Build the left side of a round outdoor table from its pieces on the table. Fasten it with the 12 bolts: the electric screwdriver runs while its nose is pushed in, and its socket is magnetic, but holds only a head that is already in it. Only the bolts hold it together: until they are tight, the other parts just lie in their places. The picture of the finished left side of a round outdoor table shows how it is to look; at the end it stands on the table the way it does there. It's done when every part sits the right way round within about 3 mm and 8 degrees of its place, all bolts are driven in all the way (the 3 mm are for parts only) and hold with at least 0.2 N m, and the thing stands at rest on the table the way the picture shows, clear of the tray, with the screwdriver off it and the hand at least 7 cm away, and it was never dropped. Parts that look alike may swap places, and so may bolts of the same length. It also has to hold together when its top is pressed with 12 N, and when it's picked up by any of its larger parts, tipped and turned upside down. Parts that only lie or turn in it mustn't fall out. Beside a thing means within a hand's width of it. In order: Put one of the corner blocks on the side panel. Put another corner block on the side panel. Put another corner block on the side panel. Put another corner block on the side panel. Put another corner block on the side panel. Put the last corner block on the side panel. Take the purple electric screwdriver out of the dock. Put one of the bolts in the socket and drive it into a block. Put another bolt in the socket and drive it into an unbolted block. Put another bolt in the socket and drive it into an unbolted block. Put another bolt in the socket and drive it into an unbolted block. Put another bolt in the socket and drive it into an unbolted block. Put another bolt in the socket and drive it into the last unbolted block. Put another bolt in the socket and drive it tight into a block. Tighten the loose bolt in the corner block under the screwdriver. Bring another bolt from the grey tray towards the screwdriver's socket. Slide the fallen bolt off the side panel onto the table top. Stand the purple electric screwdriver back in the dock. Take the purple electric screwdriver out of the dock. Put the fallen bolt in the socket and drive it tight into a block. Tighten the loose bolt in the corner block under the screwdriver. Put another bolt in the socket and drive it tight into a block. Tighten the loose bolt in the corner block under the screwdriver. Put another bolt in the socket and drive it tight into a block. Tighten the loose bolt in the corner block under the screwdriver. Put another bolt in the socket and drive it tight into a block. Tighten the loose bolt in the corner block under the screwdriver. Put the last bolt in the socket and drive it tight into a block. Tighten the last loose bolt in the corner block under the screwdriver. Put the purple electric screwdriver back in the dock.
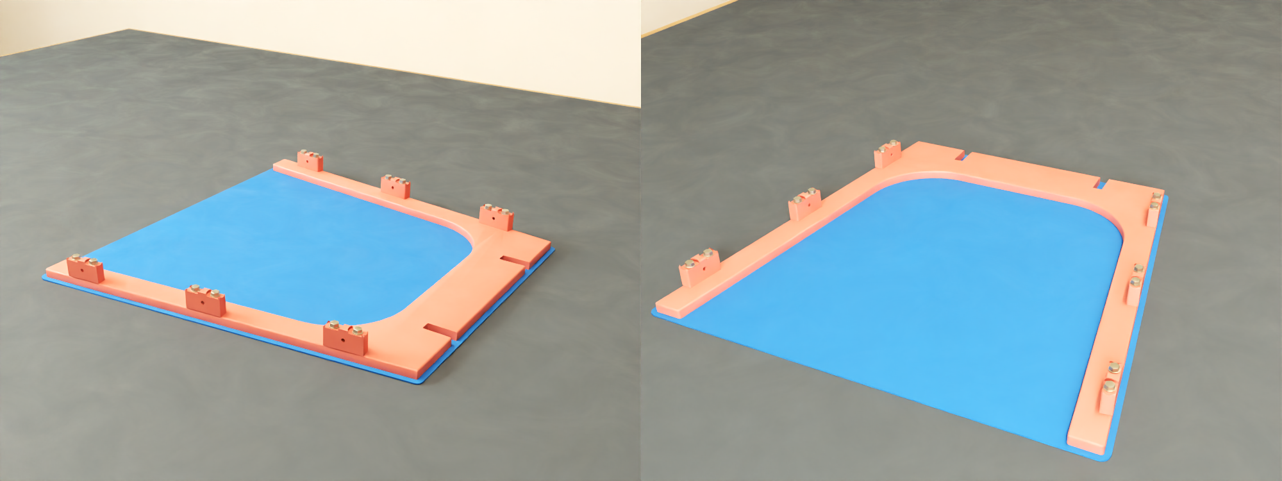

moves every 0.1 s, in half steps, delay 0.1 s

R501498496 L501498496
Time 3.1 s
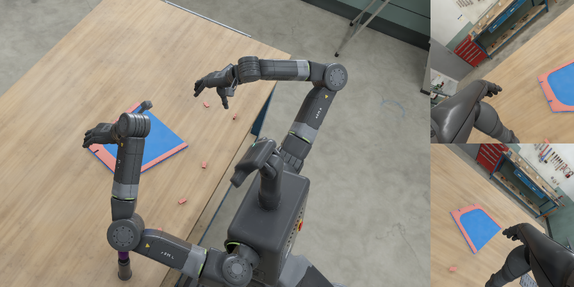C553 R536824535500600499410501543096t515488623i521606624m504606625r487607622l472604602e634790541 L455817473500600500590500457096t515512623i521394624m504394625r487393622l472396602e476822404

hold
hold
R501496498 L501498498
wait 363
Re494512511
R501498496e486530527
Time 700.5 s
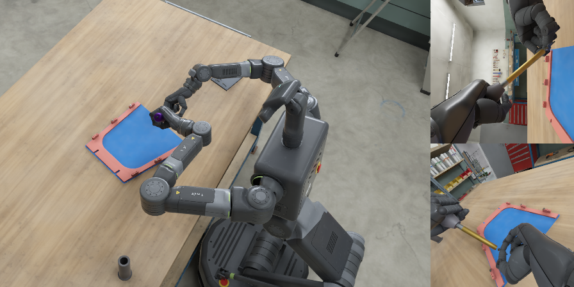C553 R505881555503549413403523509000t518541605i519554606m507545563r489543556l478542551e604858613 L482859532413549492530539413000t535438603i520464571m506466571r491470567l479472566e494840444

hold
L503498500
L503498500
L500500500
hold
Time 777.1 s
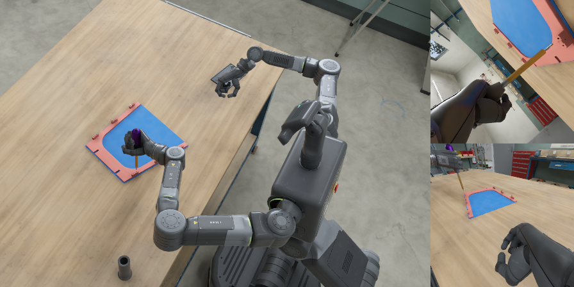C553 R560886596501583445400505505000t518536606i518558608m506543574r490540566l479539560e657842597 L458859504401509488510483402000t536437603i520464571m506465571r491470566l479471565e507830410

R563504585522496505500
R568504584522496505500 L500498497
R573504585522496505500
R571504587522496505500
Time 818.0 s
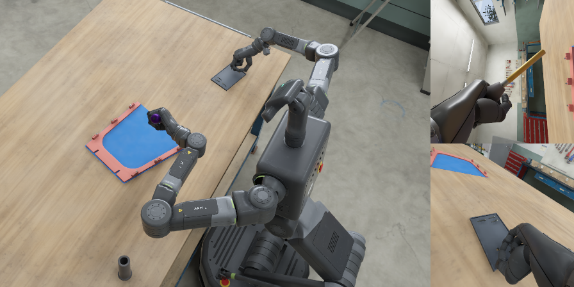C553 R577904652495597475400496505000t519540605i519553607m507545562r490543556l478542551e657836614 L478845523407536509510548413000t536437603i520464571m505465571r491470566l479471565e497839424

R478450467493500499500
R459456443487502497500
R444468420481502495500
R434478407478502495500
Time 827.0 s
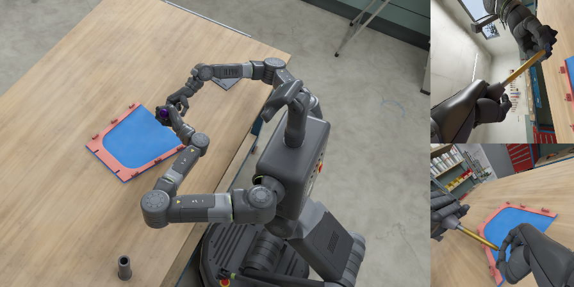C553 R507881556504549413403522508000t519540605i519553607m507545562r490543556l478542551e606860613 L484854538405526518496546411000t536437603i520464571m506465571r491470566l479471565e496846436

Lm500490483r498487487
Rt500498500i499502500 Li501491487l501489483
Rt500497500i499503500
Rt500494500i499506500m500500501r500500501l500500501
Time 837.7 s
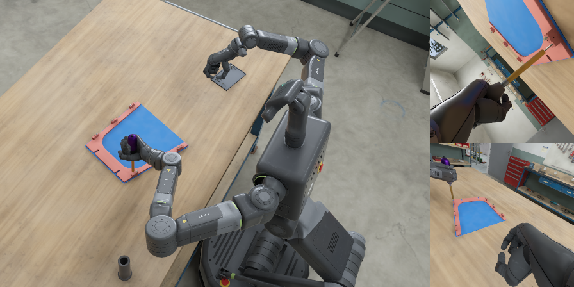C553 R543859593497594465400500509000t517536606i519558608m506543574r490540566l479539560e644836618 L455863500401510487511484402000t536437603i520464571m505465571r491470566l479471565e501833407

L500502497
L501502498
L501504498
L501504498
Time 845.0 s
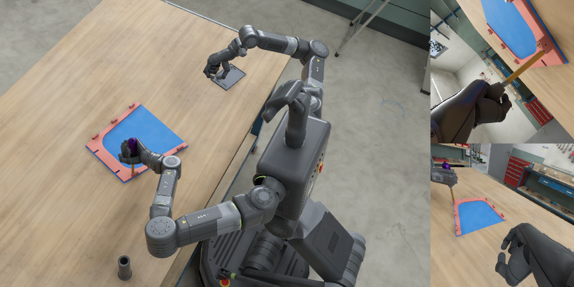C553 R543859593497594465400500509000t517536606i519558608m506543574r490540566l479539560e644836618 L455868500401510487511485402000t536437603i520464571m505465571r491470566l478471565e501836407

Ll500490483
L499508494
Lr499487486
hold
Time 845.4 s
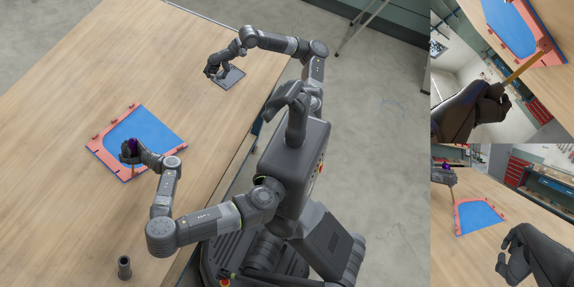C553 R543859593497594465400500509000t517536606i519558608m506543574r490540566l479539560e644836618 L455868500401509487511485402000t536437603i520464571m505465571r491470566l478471565e501836407

L500506497
L500508497
hold
Lm501491483
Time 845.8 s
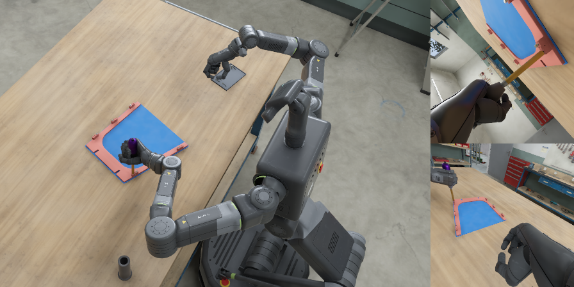C553 R543859593497594465400500509000t517536606i519558608m506543574r490540566l479539560e644836618 L455868500401510487511484402000t536437603i520464571m505465571r491470566l478471565e501836407

L498508496
Ll500489483
L501508496
hold
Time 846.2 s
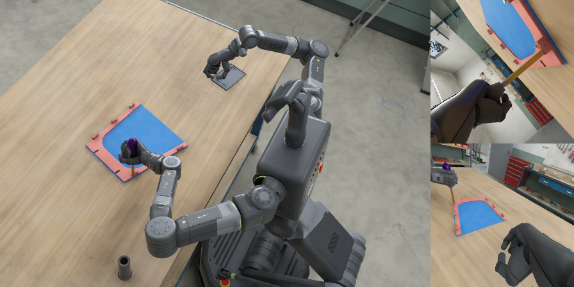C553 R543859593497594465400500509000t517536606i519558608m506543574r490540566l479539560e644836618 L455868500401510487511484402000t536437603i520464571m506465571r491470566l479471565e501836407

hold
L498508496
hold
hold
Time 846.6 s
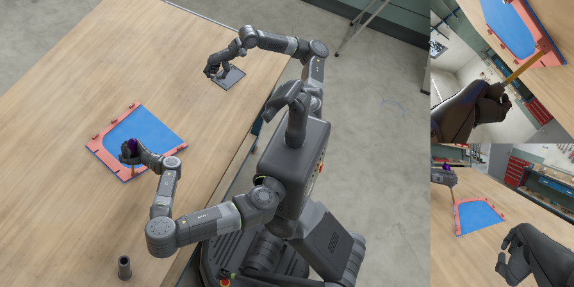C553 R543859593497594465400500509000t517536606i519558608m506543574r490540566l479539560e644836618 L455869500401510487511484402000t536437603i520464571m506465571r491470566l479471565e501836407

Lm500491483
hold
L501508496r498487487
hold
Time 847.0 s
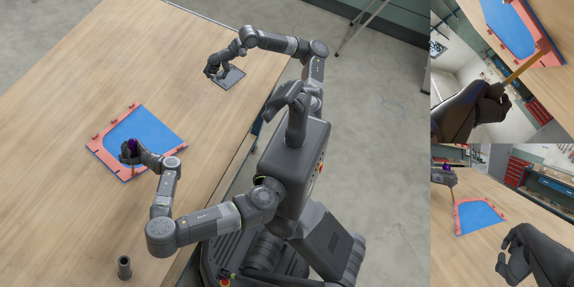C553 R543859593497594465400500509000t517536606i519558608m506543574r490540566l479539560e644836618 L455869500401510487511484402000t536437603i520464571m505465571r491470566l479471565e501836407

hold
hold
L500506497
hold
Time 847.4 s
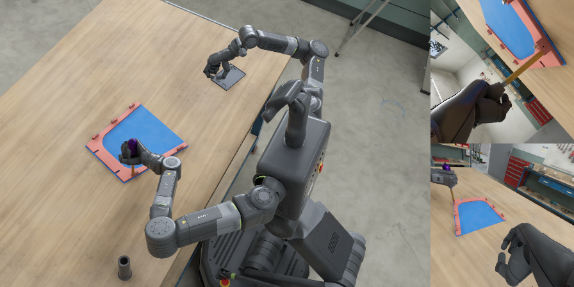C553 R543859593497594465400500509000t517536606i519558608m506543574r490540566l479539560e644836618 L455869500401510487511485402000t536437603i520464571m505465571r491470566l479471565e501837407

hold
hold
hold
hold
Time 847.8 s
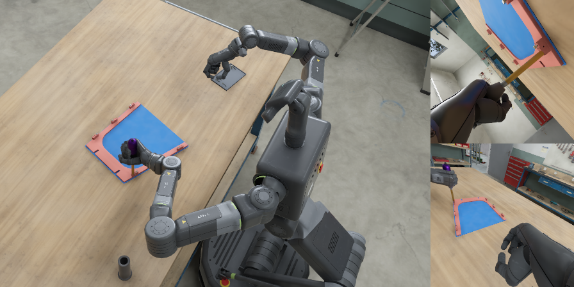C553 R543859593497594465400500509000t517536606i519558608m506543574r490540566l479539560e644836618 L455869500401510487512484402000t536437603i520464571m505465571r491470566l479471565e501837408

hold
hold
hold
hold
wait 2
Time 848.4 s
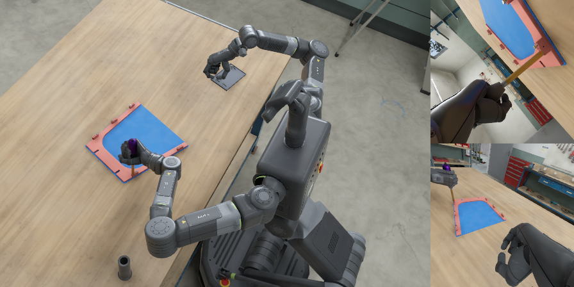C553 R543859593497594465400500509000t517536606i519558608m506543574r490540566l479539560e644836618 L455869500401510487511484402000t536437603i520464571m505465571r491470566l479471565e501836408

hold
hold
hold
hold
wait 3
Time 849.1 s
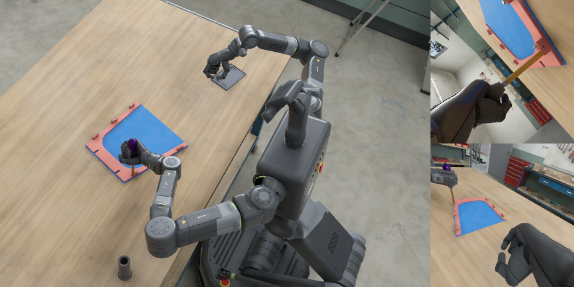C553 R543859593497594465400500509000t517536606i519558608m506543574r490540566l479539560e644836618 L455869500401510487511484402000t536437603i520464571m505465571r491470566l479471565e501836408

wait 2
Li502492486r499487486
L500502497499496502500
L500498497499494502500l499490483
L501494498498494499500
L503492497
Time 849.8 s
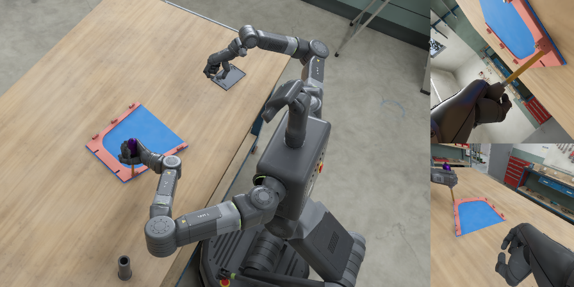C553 R543859593497594465400500509000t517536606i519558608m506543574r490540566l479539560e644836618 L455869500402510485513484402000t536437603i520464570m505465571r491470566l479471565e501836408

L503492497500498500500
L504490498r499487487
L503488500
L503486500l500489483
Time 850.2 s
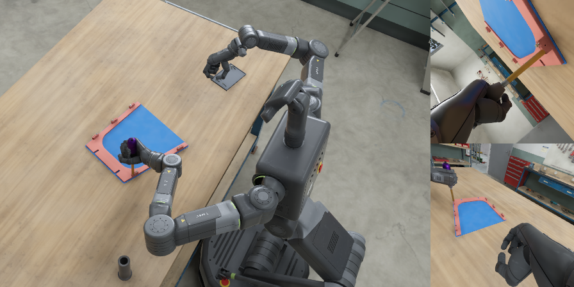C553 R543859593497594465400501509000t517536606i519558608m506543574r490540566l479539560e644836618 L455868499402511483515484403000t536437603i520464570m505465571r491470566l478471565e501836409

L501488498
Li501491487
Lr498487487
hold
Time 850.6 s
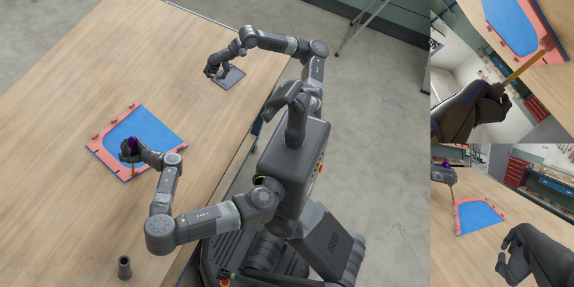C553 R543859593497594465400500509000t517536606i519558608m506543574r490540566l479539560e644836618 L455866499402510483515484402000t536437603i520464570m505465571r492470566l479471565e501835409

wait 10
L503494500
L506490502501502498500
L509488505501504498500
L514492509500504500500
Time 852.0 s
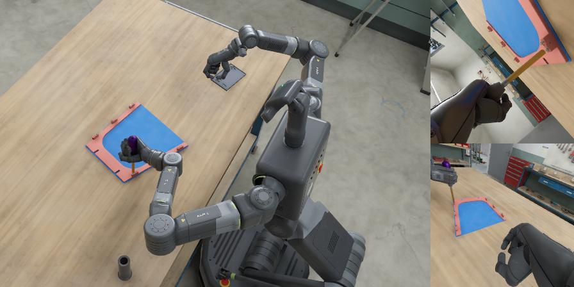C553 R543859593497594465400500509000t517536606i519558608m506543574r490540566l479539560e644836618 L455865500402510484514484402000t536437603i520464571m505465571r491470566l479471565e501835409

L512496510500504500500
L511498509501504498500
L509498505501504498500
hold
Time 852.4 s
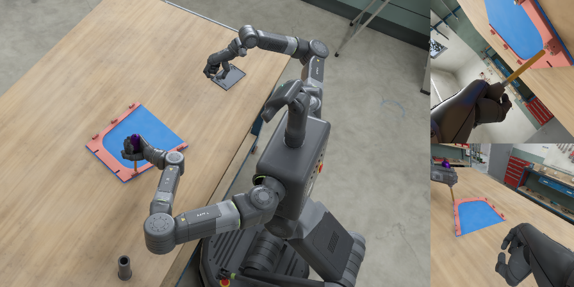C553 R543859593497594465400500509000t517536606i519558608m506543574r490540566l479539560e644836618 L457865502401510487512484402000t536437603i520464571m505465571r491470566l479471565e500835410

L504496498
L503496500
hold
Li501491487l499490484
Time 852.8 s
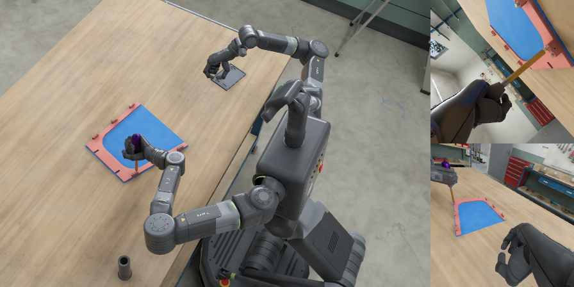C553 R543859593497594465400500509000t517536606i519558608m506543574r490540566l479539560e644836618 L458865503401510487511484402000t536437603i520464571m505465571r491470566l479471565e500835410

hold
hold
hold
hold
hold
hold
hold
hold
Ll500490483
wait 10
L501498498
hold
L501500498e499494502
L501502498
L501502498
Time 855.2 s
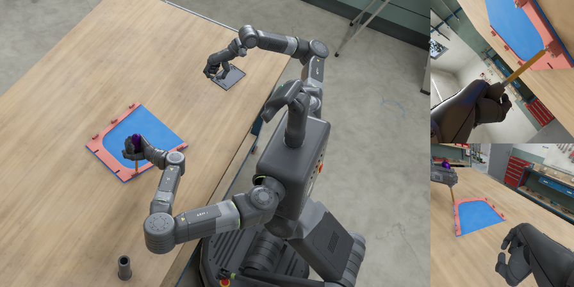C553 R543859593497594465400500509000t517536606i519558608m506543574r490540566l479539560e644836618 L458866503401510487511484402000t536437603i520464571m505465571r491470566l479471565e500835410

L501502498
L501502498
L501502498
L501502498
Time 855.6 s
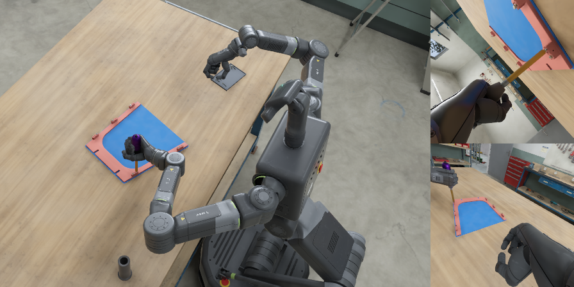C553 R543859593497594465400500509000t517536606i519558608m506543574r490540566l479539560e644837618 L458866503401510487511484402000t536437603i520464571m505465571r491470566l479471565e500835410

L503504497
L501498498
L501496498
hold
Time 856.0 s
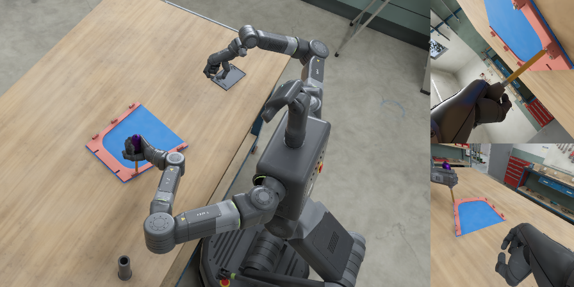C553 R543859593497594465400500509000t517536606i519558608m506543574r490540566l479539560e644837618 L458867503401510487511484402000t536437603i520464571m505465571r491470566l479471565e500835410

hold
Ll500489483
hold
hold
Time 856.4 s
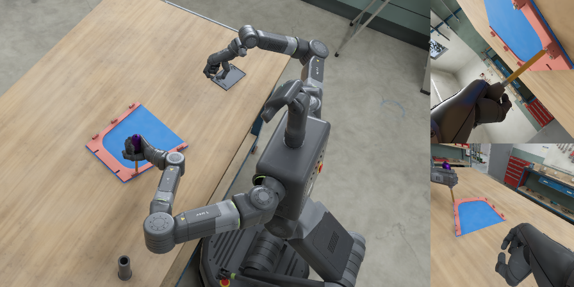C553 R543859593497594465400500509000t517536606i519558608m506543574r490540566l479539560e644837618 L458866503401510487511484402000t536437603i520464571m505465571r491470566l479471565e500835410

hold
L503498497500500500500
L503500497
L503504497499500502500
L501506496
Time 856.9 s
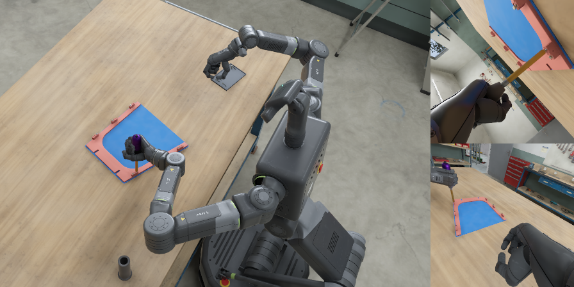C553 R543859593497594465400500509000t517536606i519558608m506543574r490540566l479539560e644836618 L458866503401510487511484402000t536437603i520464571m505465571r491470566l479471565e500835410

L501508496
L499510494
L498512496499500502500
L499512494
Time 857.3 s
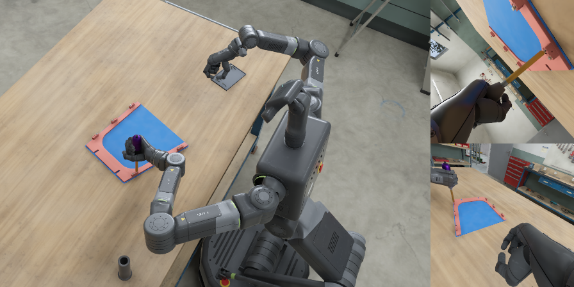C553 R543859593497594465400500509000t517536606i519558608m506543574r490540566l479539560e644837618 L458867503401510487511484402000t536437603i520464571m505465571r491470566l479471565e500836410

hold
L500508497
L500508497
hold
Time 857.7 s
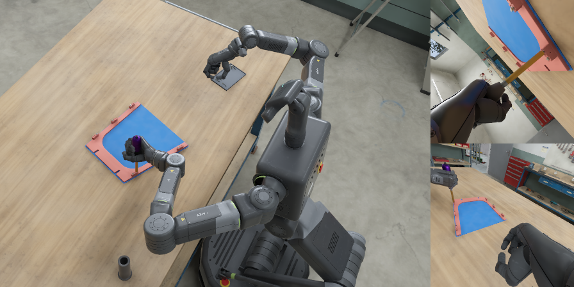C553 R543859593497594465400500509000t517536606i519558608m506543574r490540566l479539560e644837618 L458868503401510487511484402000t536437603i520464571m505465571r491470566l479471565e500836410

L501508496l500490483
hold
hold
hold
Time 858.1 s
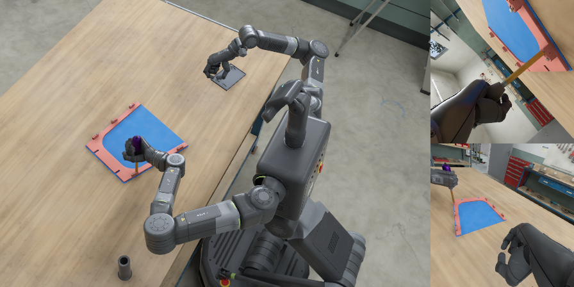C553 R543859593497594465400500509000t517536606i519558608m506543574r490540566l479539560e644837618 L458868503401510487511484402000t536437603i520464571m505465571r491470566l479471565e500837410

hold
L500508497
hold
L500510497
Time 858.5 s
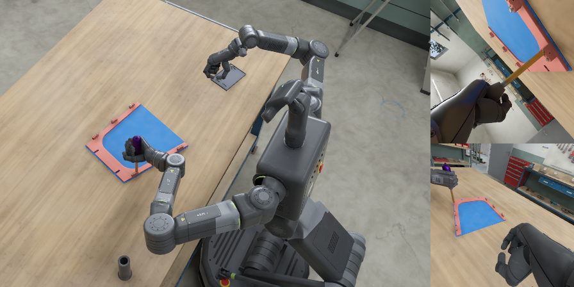C553 R543859593497594465400500509000t517536606i519558608m506543574r490540566l479539560e644837618 L458868503401510487511484402000t536437603i520464571m505465571r491470566l479471565e500837410

hold
hold
hold
hold
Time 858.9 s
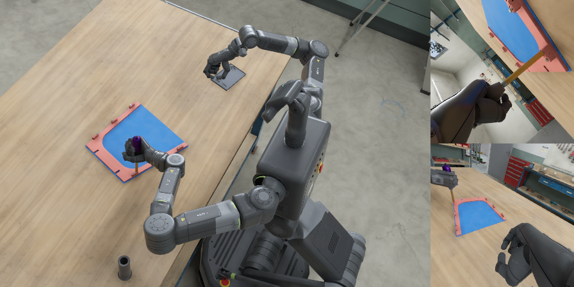C553 R543859593497594465400500509000t517536606i519558608m506543574r490540566l479539560e644837618 L458869503401510487511484402000t536437603i520464571m505465571r491470566l479471565e500837410

Ll499490483
hold
L500508497
Lr499487486
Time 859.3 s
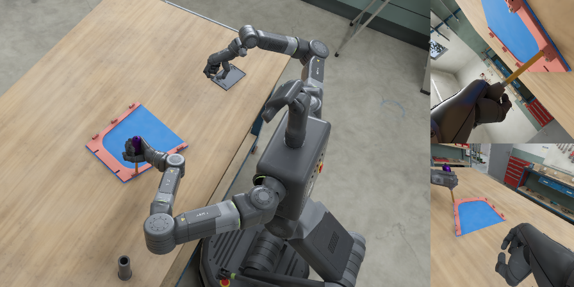C553 R543859593497594465400500509000t517536606i519558608m506543574r490540566l479539560e644837618 L458869503401510487511484402000t536437603i520464571m505465571r491470566l478471565e500837410

L501508496
L501508496
L501510496
hold
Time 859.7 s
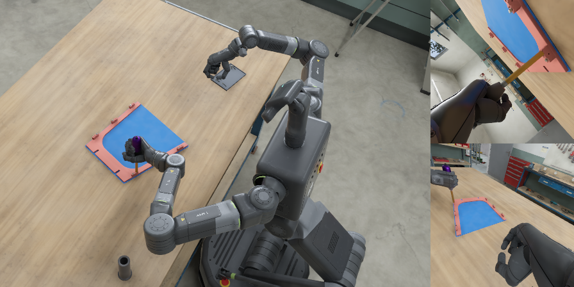C553 R543859593497594465400500509000t517536606i519558608m506543574r490540566l479539560e644837618 L458869503401510487511484402000t536437603i520464571m505465571r491470566l478471565e500837410

Ll500489483
hold
hold
Li502491487r498487487
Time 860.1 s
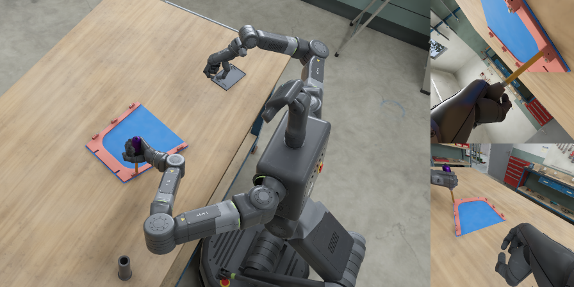C553 R543859593497594465400500509000t517536606i519558608m506543574r490540566l479539560e644837618 L458869502401510487512484402000t536437603i520464570m505465571r491470566l479471565e500837411

hold
hold
hold
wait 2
Lm501490484
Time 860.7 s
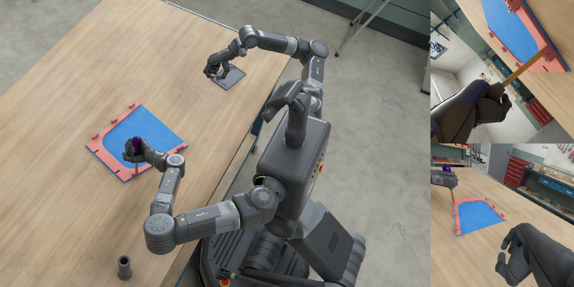C553 R543859593497594465400500509000t517536606i519558608m506543574r490540566l479539560e644837618 L458869502401510487511484402000t536437603i520464570m505465571r491470566l479471565e500837410

hold
hold
hold
hold
hold
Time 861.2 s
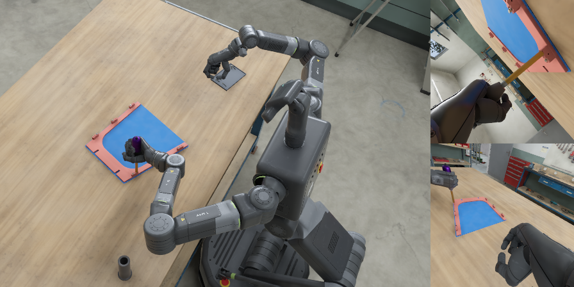C553 R543859593497594465400500509000t517536606i519558608m506543574r490540566l479539560e644837618 L458869502401510487511484402000t536437603i520464570m506465571r491470566l479471565e500837410

L501502498i501491487m500490484r499487487
L501494498500500500500
L501490498
L501494498500500500500
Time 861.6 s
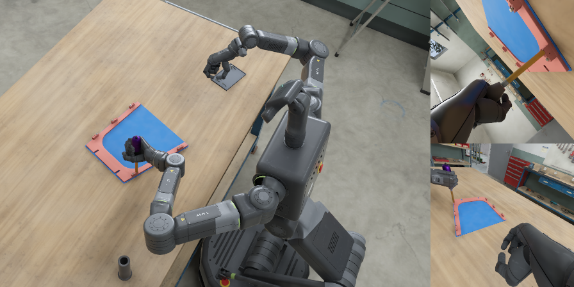C553 R543859593497594465400500509000t517536606i519558608m506543574r490540566l479539560e644837618 L458868502401510487511484402000t536437603i520464571m506465571r491470566l479471565e500837410

L503500500
L503508497500500503500
L504514495499500504500
hold
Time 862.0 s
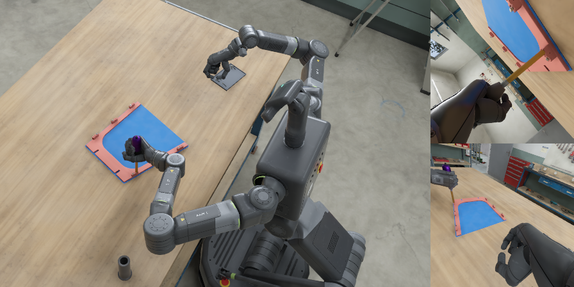C553 R543859593497594465400500509000t517536606i519558608m506543574r490540566l479539560e644836618 L458868503401509487511484402000t536437603i520464570m506465571r491470566l479471565e500837410

L500506497500500500500
L501496498500502497500
L501492498
hold
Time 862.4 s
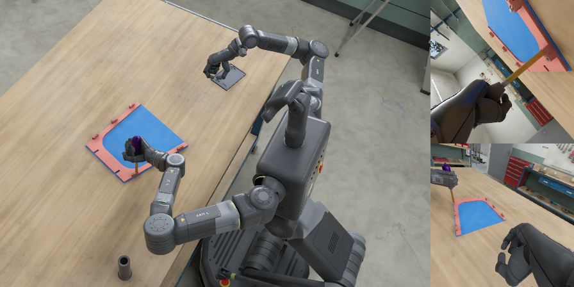C553 R543859593497594465400500509000t517536606i519558608m506543574r490540566l479539560e644837618 L458868502401510487511484402000t536437603i520464571m506465571r491470566l479471565e500837410

L501502498m500491483
L503510497500500503500
L504514495
L501512496499500502500
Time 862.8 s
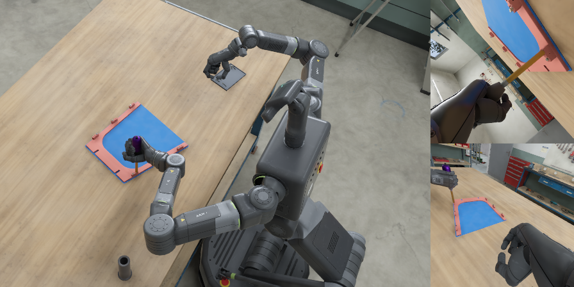C553 R543859593497594465400500509000t517536606i519558608m506543574r490540566l479539560e644836618 L458868502401509487511484402000t536437603i520464571m505465571r491470566l479471565e500837410

L500506497r498487488l500489484
L500500497497496500500
L501496496498494499500e497492510
L501494496498494499500
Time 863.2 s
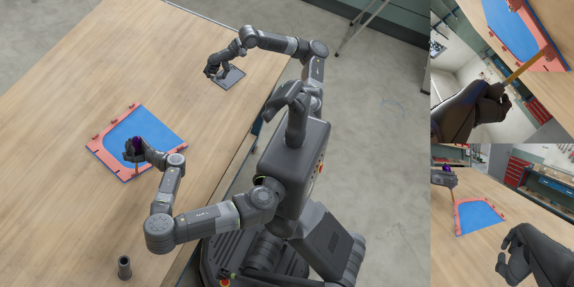C553 R543859593497594465400500509000t517536606i519558608m506543574r490540566l479539560e644837618 L458868502402510485513484402000t536437603i520464571m505465571r491470566l479471565e500838411

L501492496
L503492497500498500500
L503488497r499487487
L503486497
